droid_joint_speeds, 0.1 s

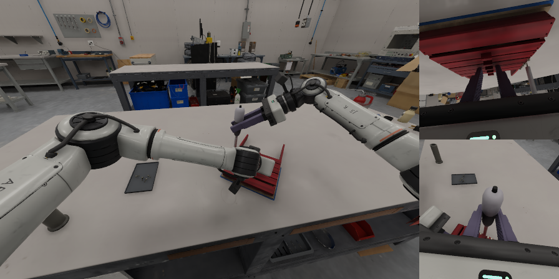R joints 81 33 -64 62 -62 72 -56, 628 -77 185, 15 82 -56, 98 -17 1, 29. L joints 94 -1 -106 87 -139 56 -97, 574 -165 61, 69 -37 -62, 47 88 0, 32. Torso joints 223. Base. Camera 158 3 449, 82 3 -57, 4 -100 0

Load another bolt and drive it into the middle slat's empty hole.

[-0.03, 0.00, 0.00, 0.01, -0.01, -0.02, -0.01, 0.85, 0.00, 0.00, 0.00, 0.00, 0.00, 0.00, 0.00, 1.00, 0.000, 0.000, 0.000, 0.00]
